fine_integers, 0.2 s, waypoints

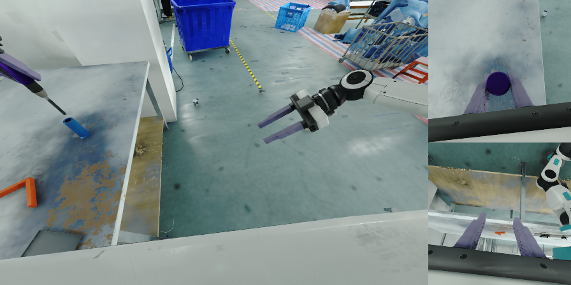R 448 -219 160, 0 76 -64, -100 0 0, 60. L 647 549 296, 49 10 -87, 22 -98 1, 37. Base. Head -6 54. Camera 143 -7 545, 58 -6 -81, -10 -99 0
44768,-21902,16009,-17047,17040,7961,6011,64687,54934,29592,-29716,-3275,-7957,3718,0,0,0,-1049,9417

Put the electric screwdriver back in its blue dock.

44751,-21927,16018,-17044,17031,7971,6011,66082,58015,28720,-29267,-4425,-7943,101,-3,-2,-3,-1051,9417
